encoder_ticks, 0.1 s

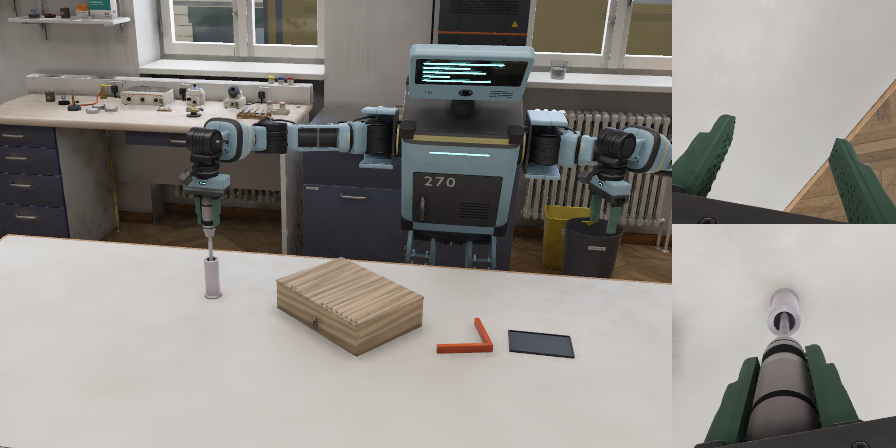R joints 128 65 -86 53 -94 100 -8, 529 -636 980, 3 0 -100, -9 -100 0, 32. L joints 117 76 -69 122 -80 106 -22, 399 370 994, 0 -1 -100, -94 -34 0, 70. Torso joints 372. Base. Camera 2166 -33 1643, -92 -15 -37, -16 99 1
3505,2785,1069,2645,978,3184,1961,32,3385,2908,1265,3437,1138,3256,1796,70,372,0,0,2048

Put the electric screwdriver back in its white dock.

3466,2797,1069,2663,987,3148,1969,0,3384,2908,1265,3438,1138,3256,1796,70,372,0,0,2048
